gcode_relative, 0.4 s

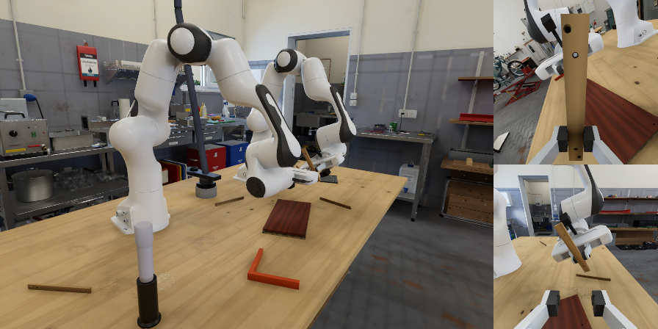R 440 39 191, 0 100 -1, 100 0 0, 36. L 452 182 166, -2 -98 -20, -89 11 -45, 16. Camera 904 -931 464, -57 79 -23, 81 59 2

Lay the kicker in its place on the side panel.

T2 G91 G1 X-9.2 Y-52.0 Z-1.0 A-8.0 B21.2 C1.3 S6.6
